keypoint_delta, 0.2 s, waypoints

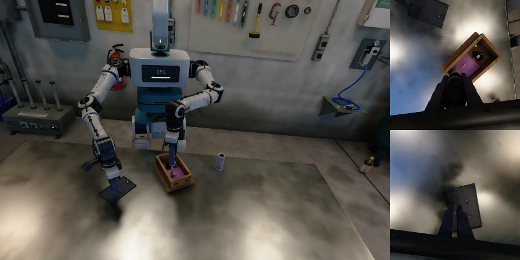R -291 807 671, 3 100 4, -53 -2 85, 9. L -40 670 749, 0 100 0, 13 0 99, 34. Base. Camera 855, 5 56 83, 100 -9 0

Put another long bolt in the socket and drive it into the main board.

R500514499500500491488501494 L500498500499501491501501511 B500500500
